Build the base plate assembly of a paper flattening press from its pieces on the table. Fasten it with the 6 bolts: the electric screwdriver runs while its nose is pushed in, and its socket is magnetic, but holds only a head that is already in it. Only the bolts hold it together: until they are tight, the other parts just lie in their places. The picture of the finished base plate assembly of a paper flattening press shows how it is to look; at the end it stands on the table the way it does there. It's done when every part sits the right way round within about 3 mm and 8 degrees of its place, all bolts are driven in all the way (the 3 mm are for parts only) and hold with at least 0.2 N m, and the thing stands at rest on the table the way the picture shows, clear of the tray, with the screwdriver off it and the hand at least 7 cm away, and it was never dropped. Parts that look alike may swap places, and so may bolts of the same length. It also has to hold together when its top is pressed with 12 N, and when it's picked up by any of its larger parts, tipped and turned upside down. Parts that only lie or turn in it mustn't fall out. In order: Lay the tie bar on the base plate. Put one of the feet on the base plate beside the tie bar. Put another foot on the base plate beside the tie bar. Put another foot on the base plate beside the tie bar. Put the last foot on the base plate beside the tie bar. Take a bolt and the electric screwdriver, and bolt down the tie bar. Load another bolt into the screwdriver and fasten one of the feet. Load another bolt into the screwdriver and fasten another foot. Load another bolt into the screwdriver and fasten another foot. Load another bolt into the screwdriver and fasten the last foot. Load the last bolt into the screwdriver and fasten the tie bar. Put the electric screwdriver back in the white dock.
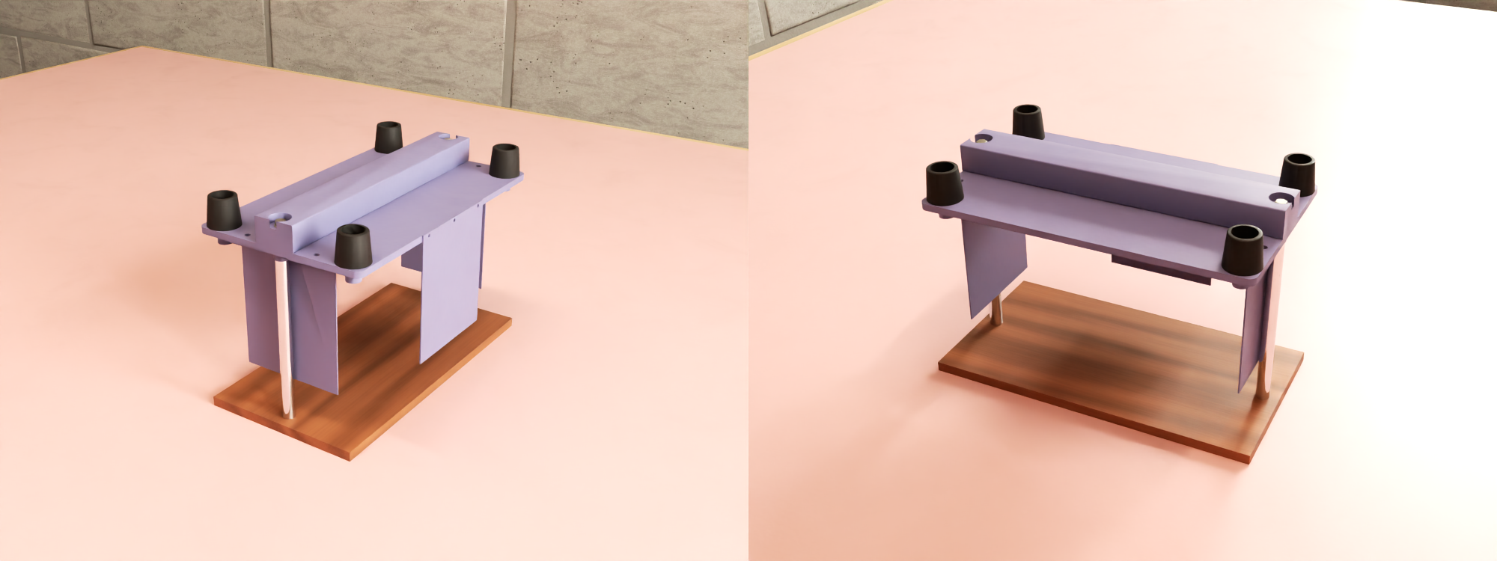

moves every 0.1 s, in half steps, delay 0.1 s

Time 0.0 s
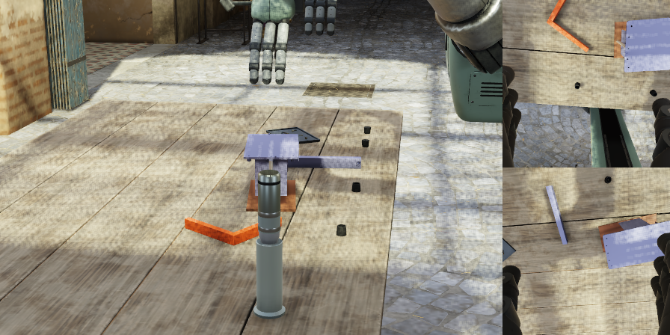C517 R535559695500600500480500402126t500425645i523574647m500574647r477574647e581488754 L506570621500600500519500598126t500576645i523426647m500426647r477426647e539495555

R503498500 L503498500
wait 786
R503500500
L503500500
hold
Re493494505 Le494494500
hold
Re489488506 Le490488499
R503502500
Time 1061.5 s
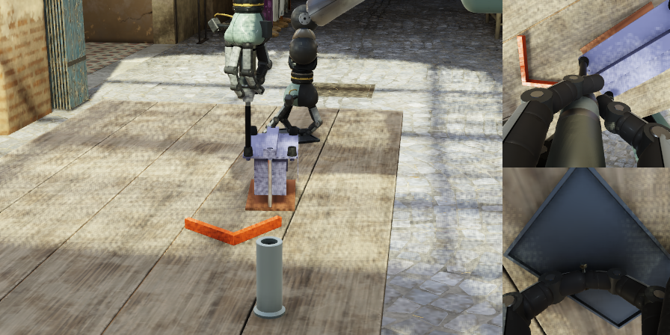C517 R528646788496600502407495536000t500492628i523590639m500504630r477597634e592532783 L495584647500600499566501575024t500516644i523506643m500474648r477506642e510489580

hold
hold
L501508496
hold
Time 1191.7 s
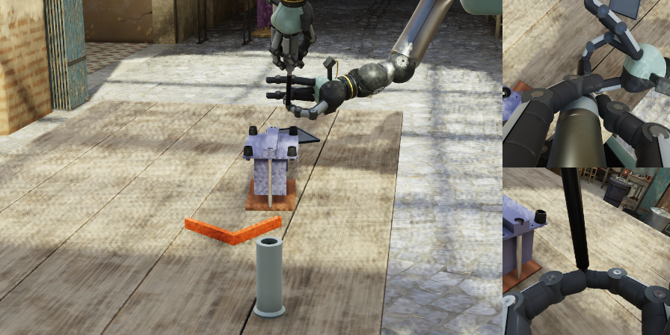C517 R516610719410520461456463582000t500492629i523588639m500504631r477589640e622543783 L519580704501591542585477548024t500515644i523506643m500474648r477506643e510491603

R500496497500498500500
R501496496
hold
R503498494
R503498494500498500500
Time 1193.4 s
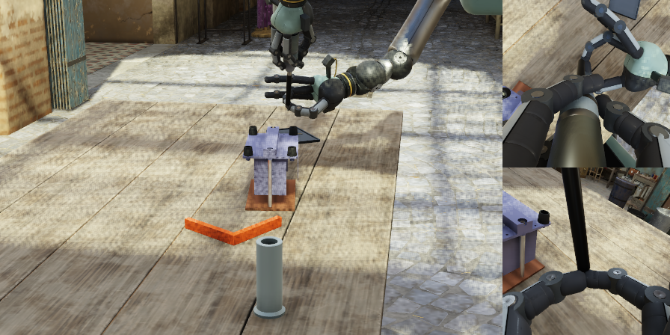C517 R516610718412522458453463580000t500492629i523588639m500504631r477589640e622541784 L519580705501590543585476548024t500515644i523506643m500474648r477506643e510491603

hold
hold
hold
hold
hold
hold
hold
hold
hold
hold
hold
hold
hold
hold
hold
hold
hold
hold
hold
hold
hold
hold
hold
hold
hold
hold
hold
hold
hold
hold
hold
hold
hold
hold
hold
hold
hold
hold
hold
hold
hold
hold
hold
hold
hold
hold
hold
hold
hold
hold
hold
hold
hold
hold
hold
hold
hold
hold
Lr500501499
hold
hold
hold
Lt500482491r500501500
hold
hold
Lr500502499
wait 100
Lt500482492
hold
hold
hold
hold
hold
hold
hold
hold
hold
hold
hold
hold
hold
hold
hold
hold
hold
hold
hold
hold
hold
hold
hold
hold
hold
hold
hold
hold
hold
hold
hold
hold
hold
hold
hold
hold
hold
hold
hold
hold
hold
hold
hold
hold
hold
hold
hold
hold
hold
hold
hold
hold
hold
hold
hold
hold
hold
hold
hold
hold
hold
hold
hold
hold
hold
hold
hold
hold
hold
hold
hold
hold
hold
hold
hold
hold
hold
hold
hold
hold
hold
hold
hold
hold
hold
hold
hold
hold
hold
hold
hold
hold
Rm500496498
Rt500501499m500499499
Rt500499500m500501500
hold
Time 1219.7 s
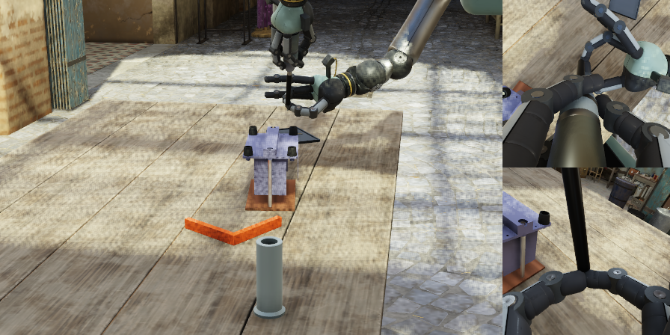C517 R516610718412522458453463580000t500492629i523588639m500505631r477589640e622541784 L519580704501591543585477548024t500515644i523506643m500474648r477506643e510491603

Rt500498500m500501500
Rm500502500
Rt500496500m500503500
Rt500492500i500505497m500508500r500504497
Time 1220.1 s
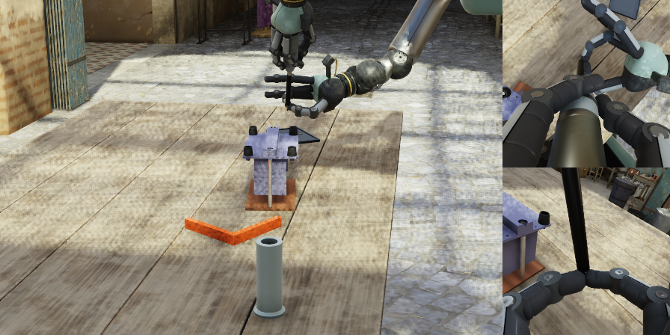C517 R516610718412522458453463580000t500490629i523588639m500507631r477589640e622541784 L519580704501591542585477548024t500515644i523506643m500474648r477506643e510491603

Rt500490500i500509494r500509494
Rt500491500i500511493r500511492
Rt500498500i500508494r500509493
Rt500502500i500506495
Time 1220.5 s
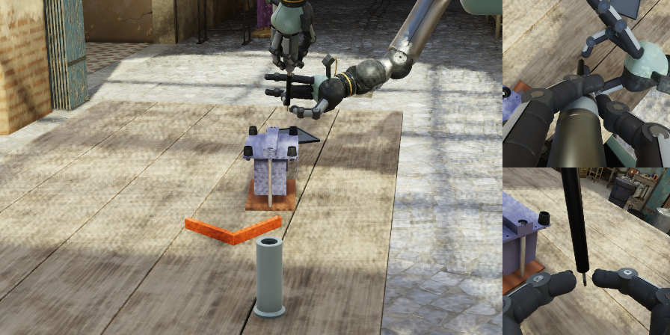C517 R516610718412522458453464580015t500481629i523599632m500513631r477599632e622541784 L519580704501591542585477548024t500515644i523506643m500474648r477506643e510491603

Rr500503497
hold
Rr500503497
Rt500501500
hold
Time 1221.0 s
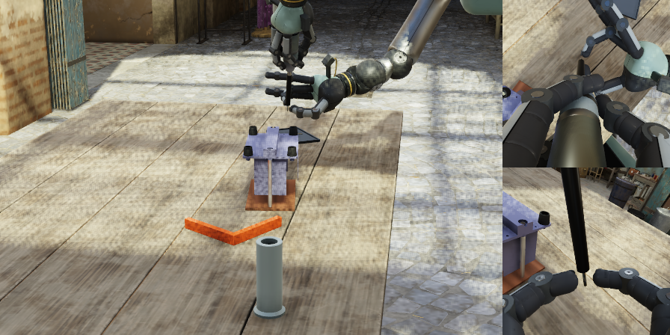C517 R516610718412522458453464580012t500484629i523602630m500514631r477600632e622541784 L519580704501591542585477548024t500515644i523506643m500474648r477506643e510491603

R507498501 L503490494
R514498505r500504496 L501482487
R523500513500500497500 L500468473497502500500
R529502524501500493500r500503497 L503456456493504502500
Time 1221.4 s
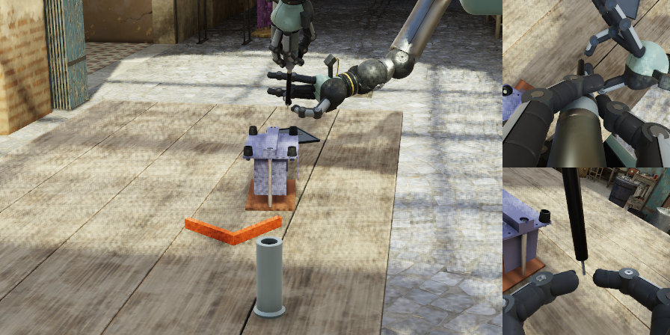C517 R519610720412523458452464580012t500484629i523602630m500514631r477600631e623539784 L518577702501591542585477548024t500515644i523506643m500474648r477506643e510489601

R526506546504502481500 L503450438487506502500
R521512563504504469500 L500452421483508503500
R513520577505508456500r500503498 L495460411482508502500
R508528589508510447500 L494468407479510502500e513454460
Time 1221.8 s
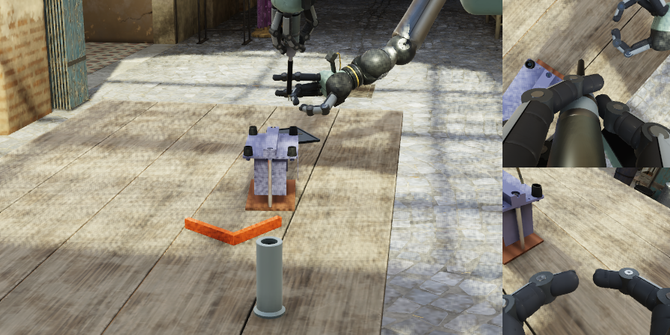C517 R523614733418542462448473581012t500484629i523602629m500514631r477600632e626527789 L518568686501595532588484545024t500515644i523506643m500474648r477506643e511479592

R508530595508512445500r500503497 L498478408479510502500
R510530592511514444500 L504490411479510502500
R508526589512514446500r500501499 L502502407479512502500
R506526585512514449500 L501514402479512499500
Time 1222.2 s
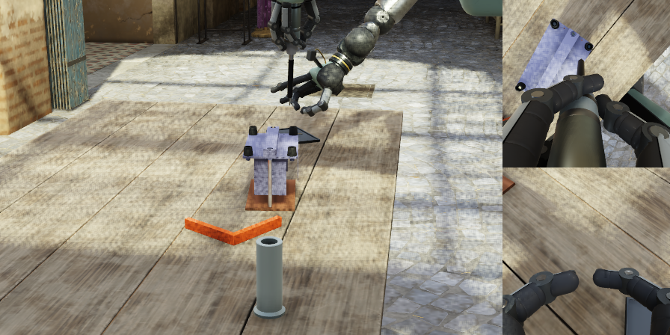C517 R525621754439574473449489585012t500484629i523602629m500514631r477603629e625518792 L518566666501599517591492540024t500515644i523506643m500474648r477506643e514473583

R505528586514516447500e453512497 L499524404479510499500e505492472
R503532590516518447500 L500530412480510501500
R503532593519520447500 L499534431483508501500
R508534592519520447500 L501536449487506499500
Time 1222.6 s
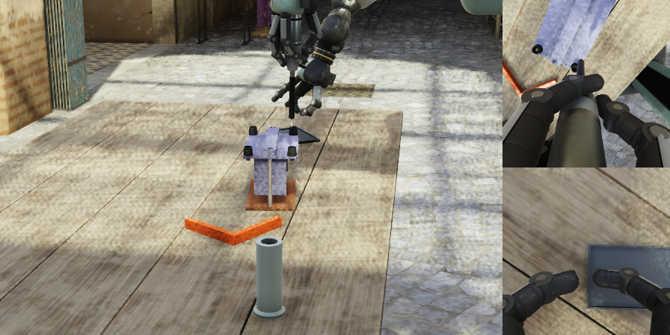C517 R527629775469594489459497591012t500484629i523602629m500514631r477603629e614522790 L517572648502600503594497534024t500515644i523506643m500474648r477506643e514473578

R506532582518520454500 L503526470
R505536565517516461500 L504514484
R503536544513510471500 L503504491499500501500
R501534523508506483500
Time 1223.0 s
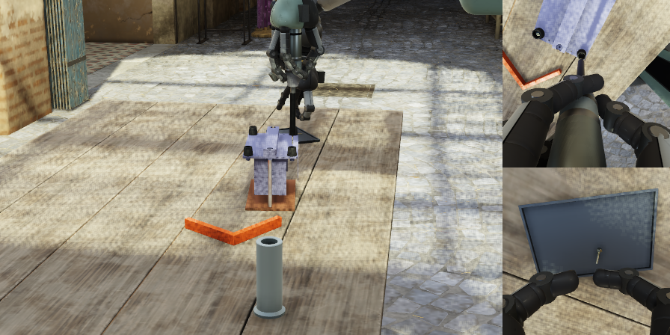C517 R528636791496600501469497595012t500484629i523602629m500514631r477603629e597530785 L517577644503600500594498533024t500515644i523506643m500474648r477506643e514475577

R500528508
R500518500
hold
hold
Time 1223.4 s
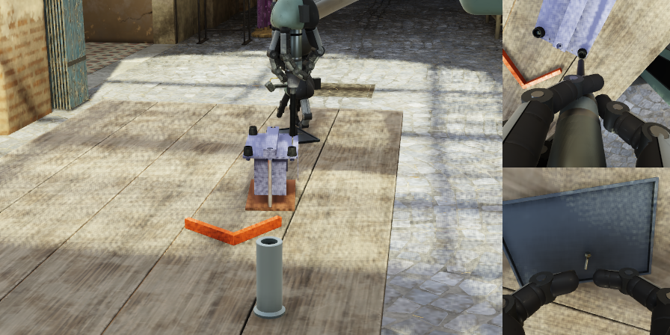C517 R528641792499600503470497595012t500484629i523602629m500514631r477603629e593533783 L517577644502600499594498533024t500515644i523506643m500474648r477506643e514475577

hold
hold
hold
hold
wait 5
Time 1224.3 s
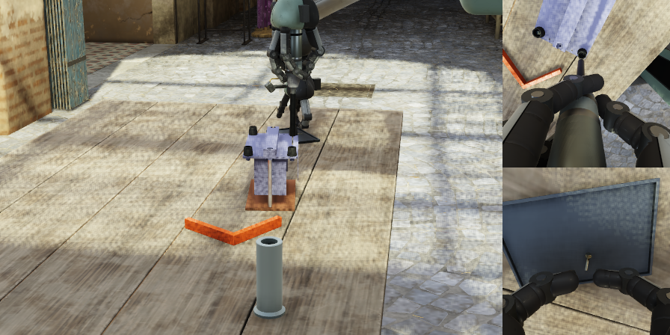C517 R528641792499600503470497595012t500484629i523602629m500514631r477603629e593533783 L517577644502600499594498533024t500515644i523506643m500474648r477506643e514475577

hold
hold
hold
hold
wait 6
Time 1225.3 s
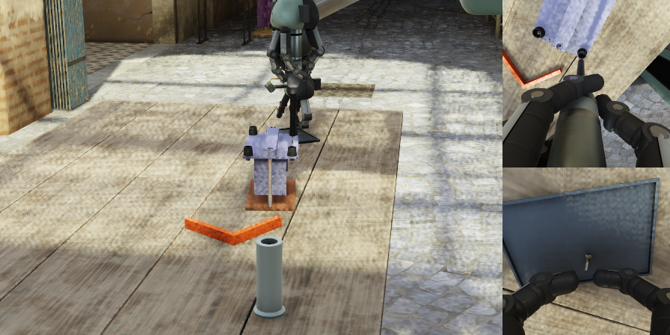C517 R528641792499600503470497595012t500484629i523602629m500514631r477603629e593533783 L517577644502600499594498533024t500515644i523506643m500474648r477506643e514475577

hold
hold
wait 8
R501500499t500501500
R501504499
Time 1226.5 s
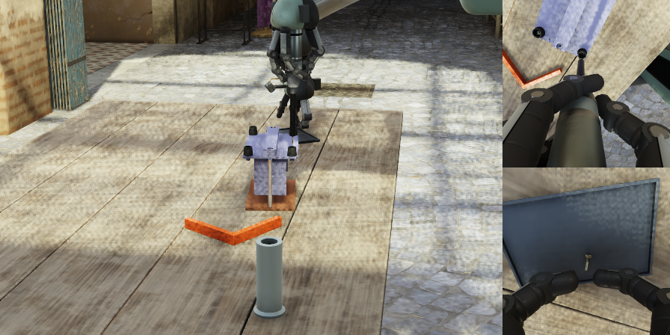C517 R528641792499600503470497595012t500484629i523602629m500514631r477603629e593533783 L517577644502600499594498533024t500515644i523506643m500474648r477506643e514475577

R501506499
R501506499
R503508500
R503508500
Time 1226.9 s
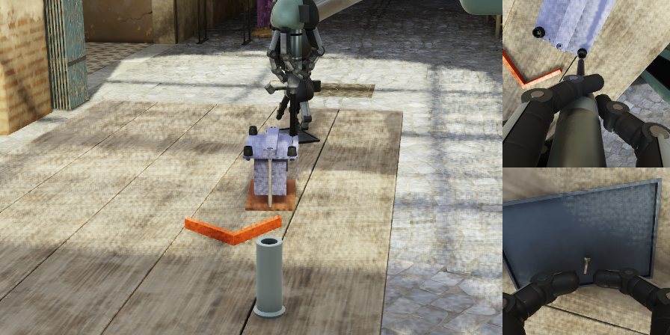C517 R528643792499600503470497595011t500485629i523602629m500514631r477603629e592534782 L517577644502600499594498533024t500515644i523506643m500474648r477506643e514475577

R501508499
R501506499
R503504500
hold
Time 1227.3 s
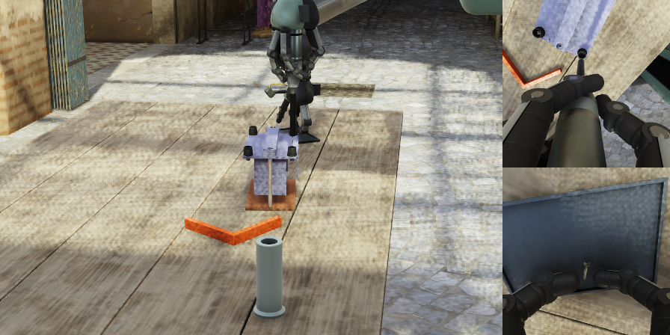C517 R528645792499600503470497595011t500485629i523602629m500514631r477603629e591535781 L517577644502600499594498533024t500515644i523506643m500474648r477506643e514475577

R501500499
R500500497
R501500496
R503500497
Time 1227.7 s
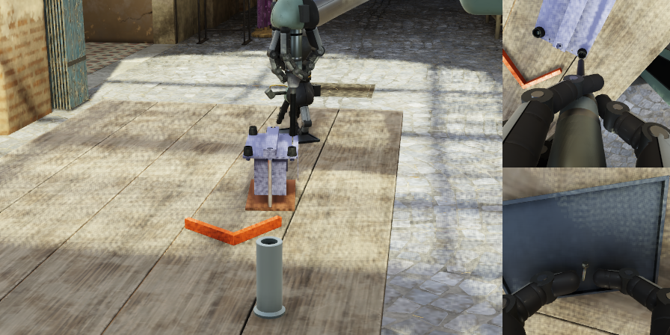C517 R528645792499600503470497595011t500485629i523602629m500514631r477603629e591535781 L517577644502600499594498533024t500515644i523506643m500474648r477506643e514475577

hold
R501500499
hold
R503500497
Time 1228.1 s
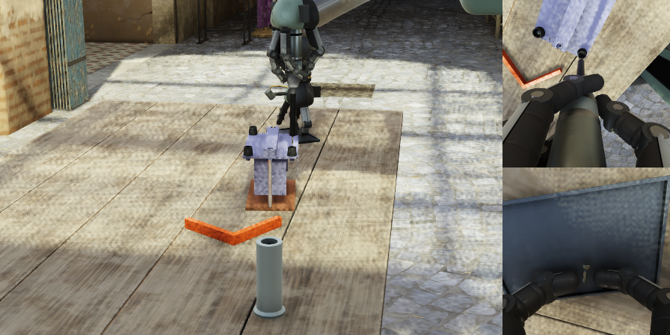C517 R528646793499600503470497595011t500485629i523602629m500514631r477603629e591536781 L517577644502600499594498533024t500515644i523506643m500474648r477506643e514475577

R501498499
hold
hold
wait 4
Rt500499501
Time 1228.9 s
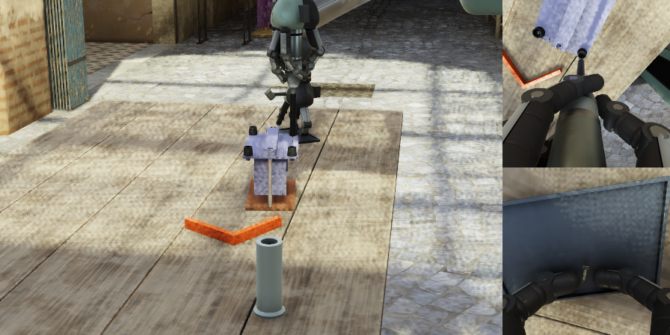C517 R528646793499600503470497595011t500485629i523602629m500514631r477603629e591536781 L517577644502600499594498533024t500515644i523506643m500474648r477506643e514475577

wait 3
R503498497t500500501m500499500
Rt500504500m500495500
Rt500505500
Rm500494500
Rt500504500m500494500
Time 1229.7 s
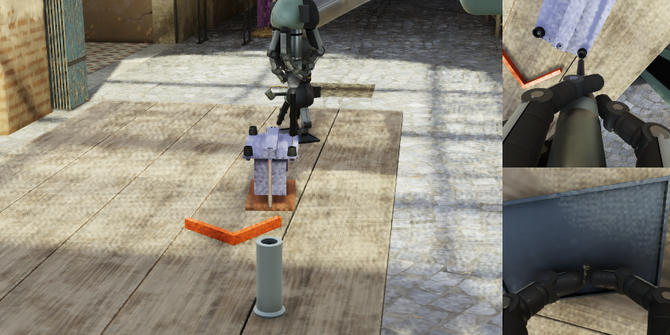C517 R528646792499600503470497595002t500489629i523602629m500509631r477603629e591536781 L517577644502600499594498533024t500515644i523506643m500474648r477506643e514475577

Rt500504500
Rt500504500
Rt500499500m500498499
Rt500501498i500498502m500495497r500498502
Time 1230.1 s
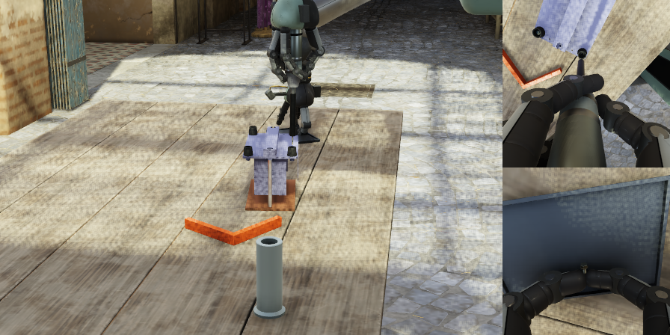C517 R528646792499600503470497595000t500491629i523602629m500506631r477603629e591536781 L517577644502600499594498533024t500515644i523506643m500474648r477506643e514475577

Ri500495504m500494496r500494505
Rt500503498i500494505m500494497
Rt500504498i500494505m500494497r500494505
Ri500494505m500493496r500494505
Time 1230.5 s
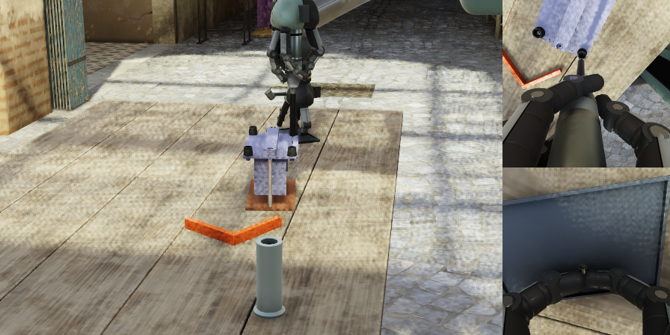C517 R528646793499600503470497595000t500490629i523597634m500505631r477597634e591536781 L517577644502600499594498533024t500515644i523506643m500474648r477506643e514475577

Rt500505497i500493505m500492495r500493505
Ri500493505r500493505
Ri500493504r500494504
Ri500493504r500493504
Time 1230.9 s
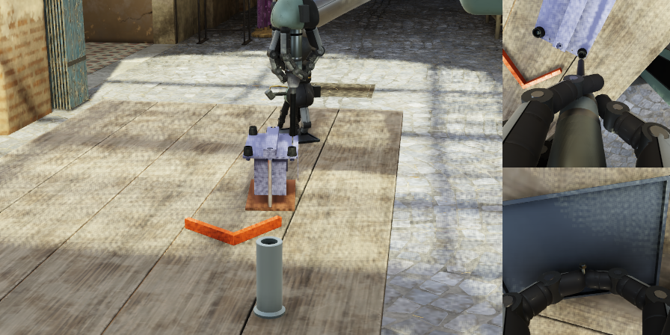C517 R528646793499600503470496595000t500491629i523591639m500505630r477591638e591536781 L517577644502600499594498533024t500515644i523506643m500474648r477506643e514475577

Ri500493504
Ri500493504r500494504
Ri500493504r500493504 Lr500501500
hold
Ri500493504r500495503
Ri500493504r500495503 Lr500502499
Rr500494503
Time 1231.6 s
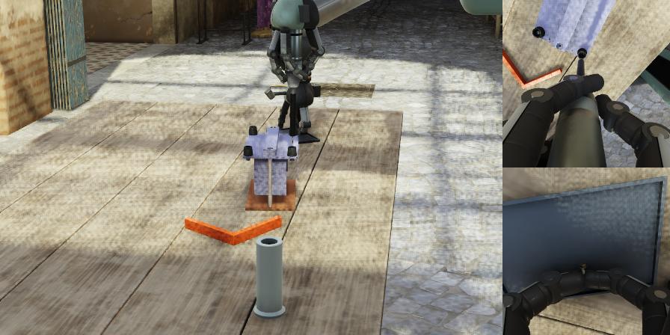C517 R528646793498600504470495595000t500491629i523587641m500505630r477587641e591535781 L517577644502600499594498533024t500515644i523506643m500474648r477506643e514475577

Rr500495503
hold
Rr500494503
Rr500495503
hold
Rr500495503
Rr500496502
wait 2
Rr500494503
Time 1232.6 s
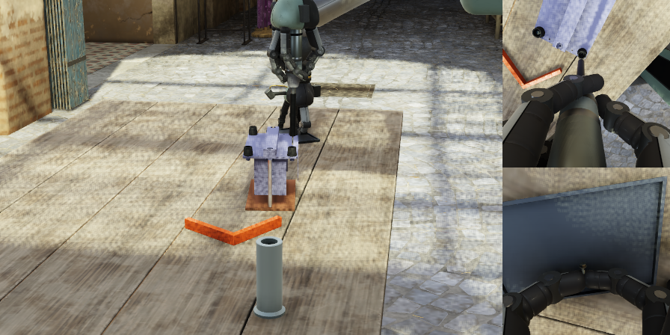C517 R527646793498600504470495595000t500491629i523587641m500505630r477587641e592535781 L517577644502600499594498533024t500515644i523506643m500474648r477506643e514475577

hold
hold
Rr500493503
hold
Rm500493496r500493504
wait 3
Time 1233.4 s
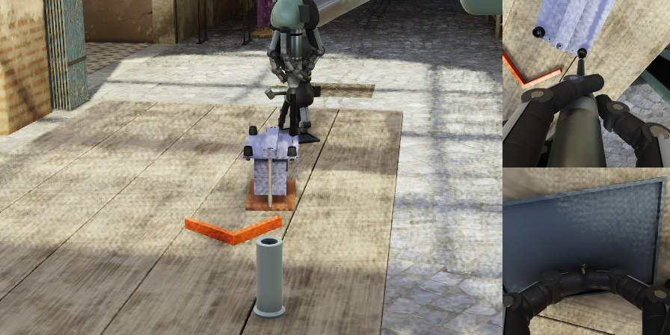C517 R528645793498600505470495595000t500491629i523586641m500505630r477586641e592535781 L517577644502600499594498533024t500515644i523506643m500474648r477506643e514475577

Rr500494503
hold
hold
hold
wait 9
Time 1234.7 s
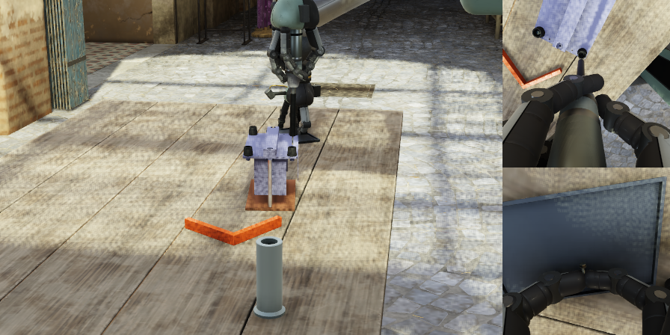C517 R527645793498600505470495595000t500491629i523586641m500505630r477585641e592535781 L517577644502600499594498533024t500515644i523506643m500474648r477507642e514475577

Lr500502498
hold
Lr500502499
hold
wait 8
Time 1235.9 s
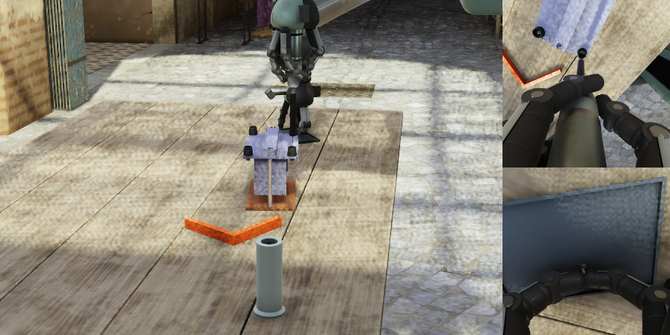C517 R527645793498600505470495595000t500491629i523586641m500505630r477585641e592535781 L517577644502600499594498533024t500515644i523506643m500474648r477506643e514475577

hold
hold
hold
hold
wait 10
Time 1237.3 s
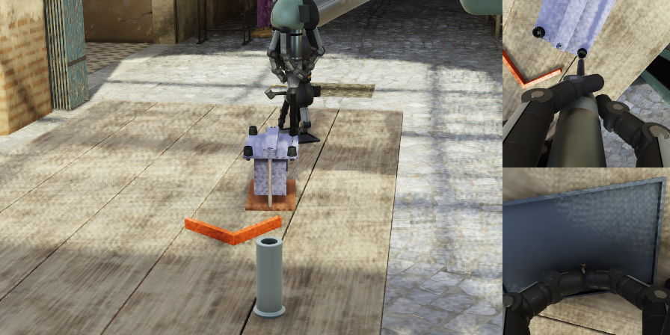C517 R527645793498600505470495595000t500491629i523586641m500505630r477585641e592535781 L517577644502600499594498533024t500515644i523506643m500474648r477506643e514475577

hold
hold
hold
hold
hold
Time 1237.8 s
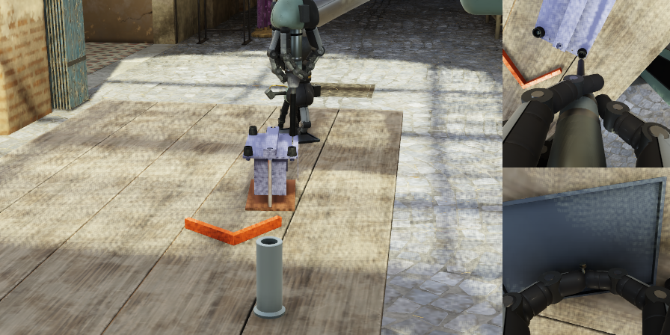C517 R527645793498600505470495595000t500491629i523586641m500505630r477585641e592535781 L517577644502600499594498533024t500515644i523506643m500474648r477506643e514475577

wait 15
Lr500501499
hold
hold
hold
Lr500501500
hold
hold
hold
Rm500493497 Lr500502499
hold
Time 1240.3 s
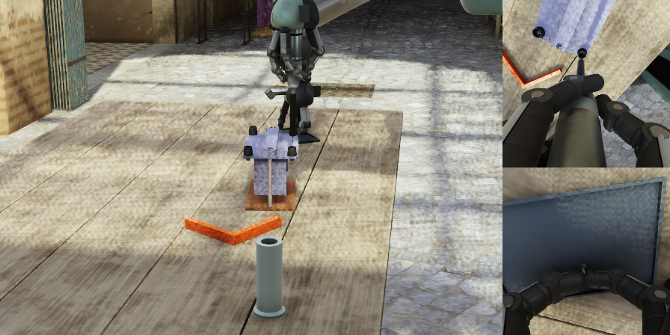C517 R527645793498600505470495595000t500491629i523586641m500505631r477585641e592535781 L517577644502600499594498533024t500515644i523506643m500474648r477506643e514475577

hold
Rt500503497i500496502m500497498r500495502
Ri500498501r500498501
Ri500499500r500501500
Ri500500499r500501500
